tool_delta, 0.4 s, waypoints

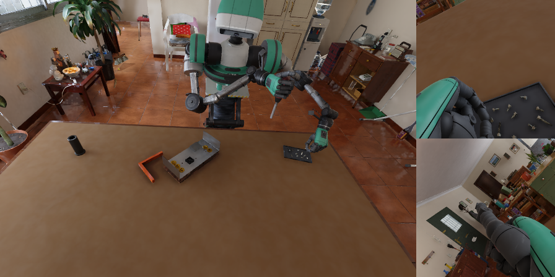R 387 325 697, 94 -7 -32, -33 -10 -94, 0, tips 66 94 79, 22 41 74, 5 35 64, -11 35 65, -29 45 73. L 595 714 728, -28 96 6, 12 -3 99, 0, tips 17 -39 106, 19 -52 108, 6 -43 70, -10 -40 63, -22 -39 57. Base. Camera 1515, 5 68 74, 100 -7 0

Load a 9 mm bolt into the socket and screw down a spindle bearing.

R500500500500499500500t498501500i500500496m500501497r500501498l500500499 L563492490518514474500t500498499i500502499m500500500l500500500 B500500500
